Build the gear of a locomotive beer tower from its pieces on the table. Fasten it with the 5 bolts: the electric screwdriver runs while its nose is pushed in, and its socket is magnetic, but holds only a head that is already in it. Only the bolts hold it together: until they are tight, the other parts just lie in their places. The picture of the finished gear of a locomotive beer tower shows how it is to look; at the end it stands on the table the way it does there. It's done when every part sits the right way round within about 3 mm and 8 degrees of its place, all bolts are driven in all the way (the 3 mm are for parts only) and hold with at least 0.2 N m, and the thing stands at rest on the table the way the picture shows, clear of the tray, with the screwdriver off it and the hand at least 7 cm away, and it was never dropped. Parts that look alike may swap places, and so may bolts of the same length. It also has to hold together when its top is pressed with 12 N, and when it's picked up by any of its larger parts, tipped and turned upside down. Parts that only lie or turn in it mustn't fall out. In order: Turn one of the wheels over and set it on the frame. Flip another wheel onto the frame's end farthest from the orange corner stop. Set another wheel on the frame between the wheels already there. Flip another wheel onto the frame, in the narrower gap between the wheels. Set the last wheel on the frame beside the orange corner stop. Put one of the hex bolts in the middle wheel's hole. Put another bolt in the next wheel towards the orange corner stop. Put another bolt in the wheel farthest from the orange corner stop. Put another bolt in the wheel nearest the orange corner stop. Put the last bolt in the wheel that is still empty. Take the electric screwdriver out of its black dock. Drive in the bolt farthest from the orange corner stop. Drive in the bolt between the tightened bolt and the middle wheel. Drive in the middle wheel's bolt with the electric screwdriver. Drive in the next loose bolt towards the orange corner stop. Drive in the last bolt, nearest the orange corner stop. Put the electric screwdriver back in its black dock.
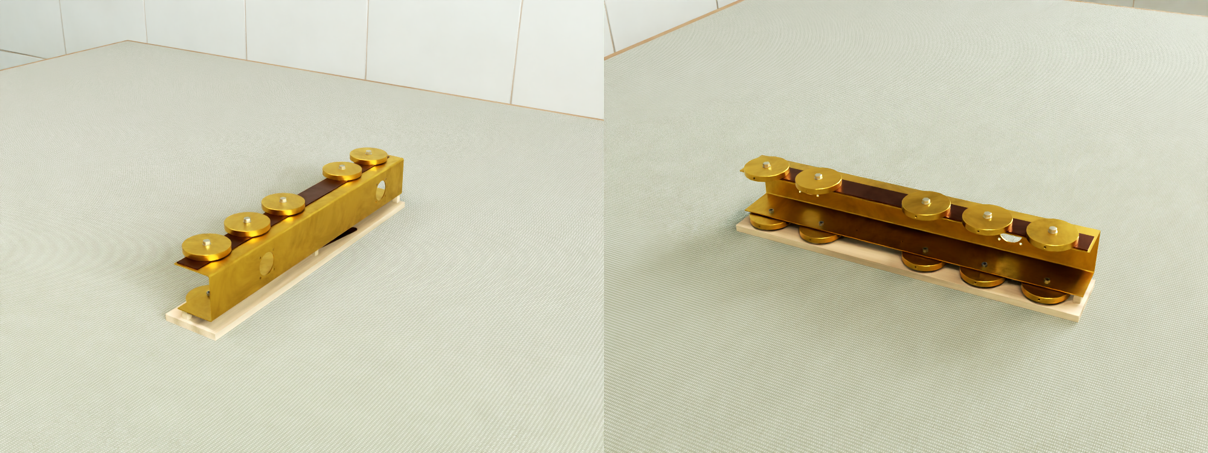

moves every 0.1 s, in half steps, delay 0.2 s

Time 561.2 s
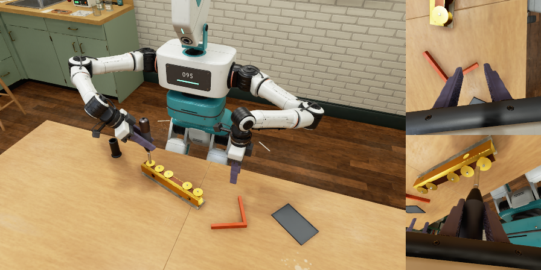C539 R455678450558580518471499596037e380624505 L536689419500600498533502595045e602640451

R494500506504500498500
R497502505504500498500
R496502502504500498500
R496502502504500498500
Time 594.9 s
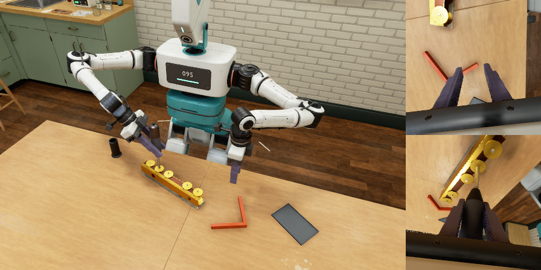C539 R465682444559580491514500599037e378620508 L536689419500600498533502595045e602639451

hold
R500508500
hold
hold
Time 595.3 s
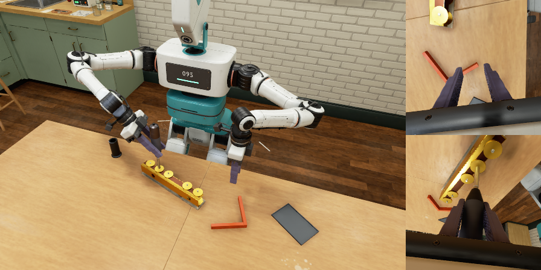C539 R465682444559580491514500599037e378620508 L536689419500600498533502595045e602639451

R500508500
hold
hold
hold
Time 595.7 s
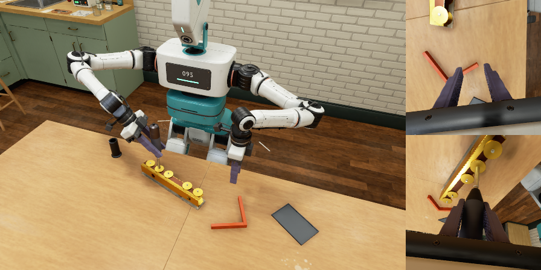C539 R465682444559580491514500599037e378620508 L536689419500600498533502595045e602639451

R501508498
hold
R500508500
R500508500
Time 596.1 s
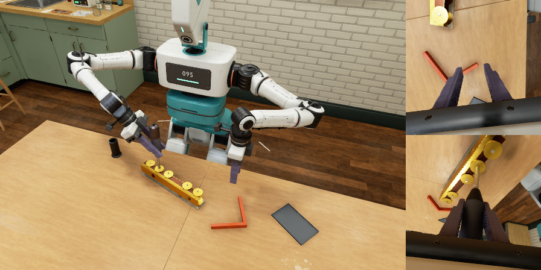C539 R465682444559580492514500599037e378620508 L536689419500600498533502595045e602639451

hold
hold
R500508500
hold
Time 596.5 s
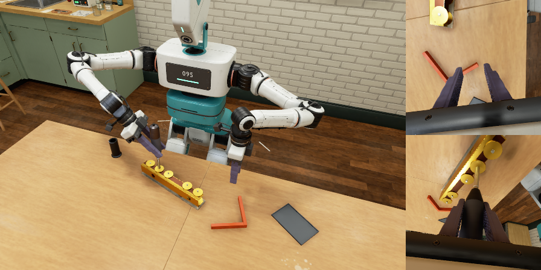C539 R465682444559580492514500599037e378620508 L536689419500600498533502595045e602639451

hold
hold
hold
R500508500
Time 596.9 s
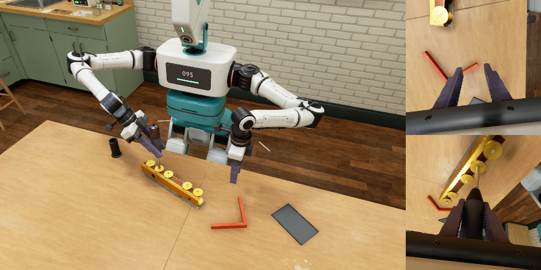C539 R465682444559580492514500599037e378620508 L536689419500600498533502595045e602639451

hold
hold
R500508500
hold
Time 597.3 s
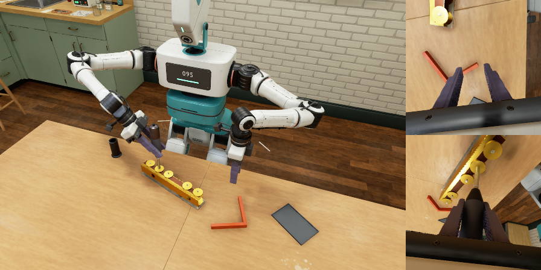C539 R465682444559580491514500599037e378620508 L536689419500600498533502595045e602639451

R500510500
hold
hold
hold
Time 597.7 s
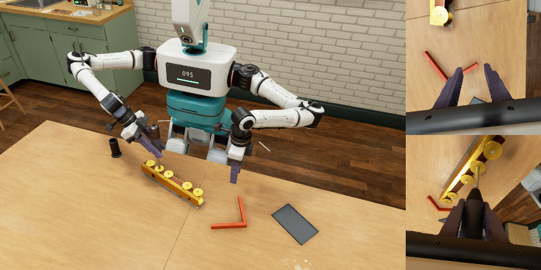C539 R465683444559580491514500599037e378620508 L536689419500600498533502595045e602639451

hold
R500510500
hold
hold
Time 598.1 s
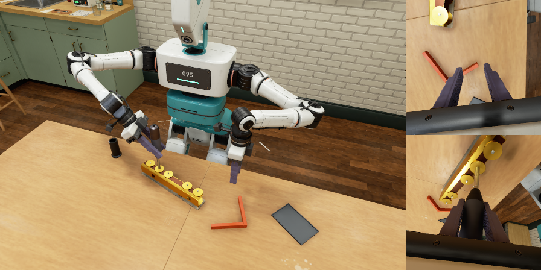C539 R465683444559580491514500599037e378620508 L536689419500600498533502595045e602639451

hold
R500510500
hold
hold
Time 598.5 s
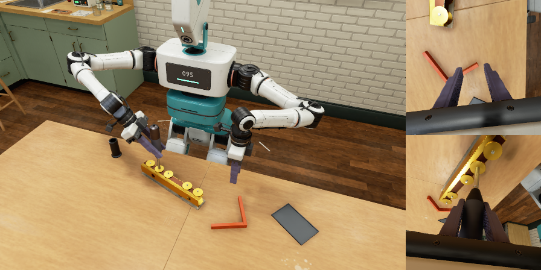C539 R465683444559580491514500599037e378620508 L536689419500600498533502595045e602639451

hold
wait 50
R502508501
R502502501
R500496500
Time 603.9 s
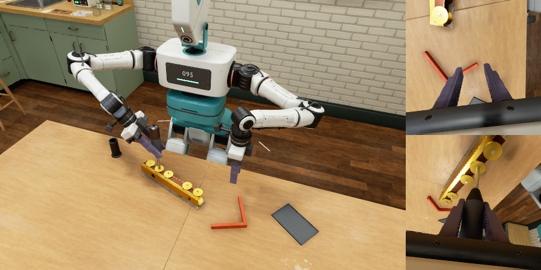C539 R465683444559580491514500599037e378620508 L536689419500600498533502595045e602639451

R500492500
R500488500
R500484500
R503478499
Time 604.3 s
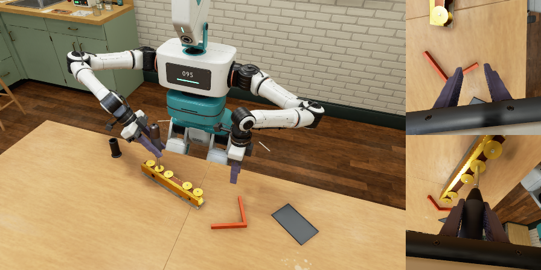C539 R465682444559580491514500599037e378620508 L536689419500600498533502595045e602639451

R509480497
R520482492
R537486488
R546492485
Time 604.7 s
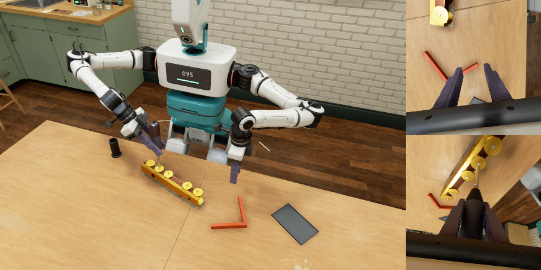C539 R466678443559580491514500599037e379618507 L536689419500600498533502595045e602639451

R539500488
R524504492
R509504497
hold
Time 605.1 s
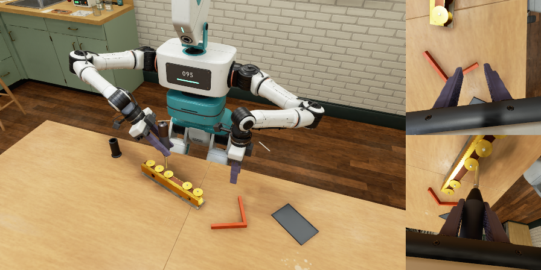C539 R475677440559580492514500599037e384617501 L536689419500600498533502595045e602639451

hold
R500498500
hold
hold
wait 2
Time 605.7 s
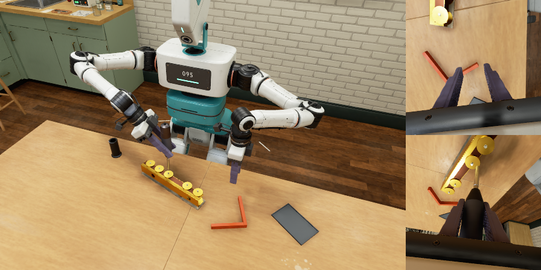C539 R476678440559580491514500599037e384617501 L536689419500600498533502595045e602639451

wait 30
R499498494
R499498487503500499500
R500498486
R500500486503500499500
R499500487503500499500
R498502489503500499500
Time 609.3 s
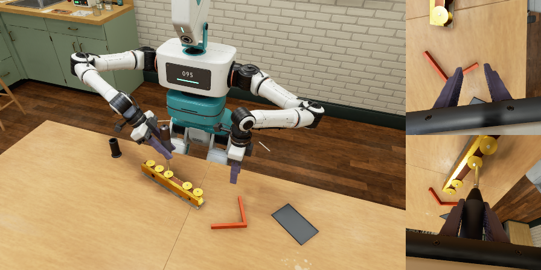C539 R476678438559580493514498599037e386618499 L536689419500600498533502595045e602639451

R498502492503500499500
R499502494503500499500
R498502496
hold
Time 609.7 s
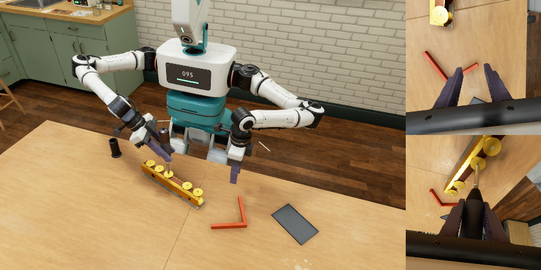C539 R475679435560580495514496599037e387619497 L536689419500600498533502595045e602639451

hold
R500498500
R500500500
hold
R500500500
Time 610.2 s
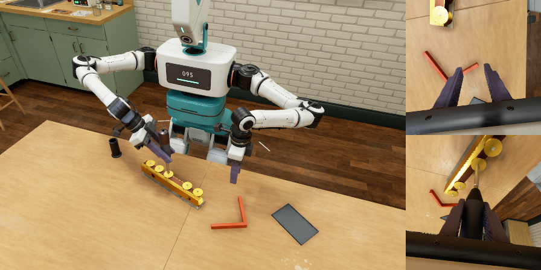C539 R475680435560580495514496599037e387620497 L536689419500600498533502595045e602639451

hold
R500500500
hold
hold
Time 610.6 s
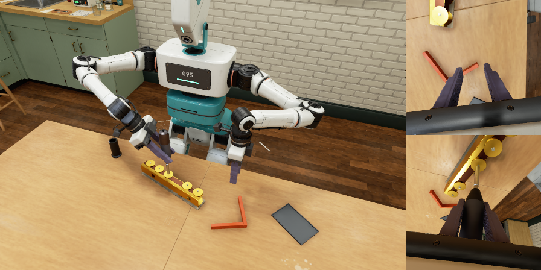C539 R475680435560580495514496599037e387620497 L536689419500600498533502595045e602639451

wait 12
R501500503500492500500
R499500504500480500500
R501498503498476499500
R502498504499476497500
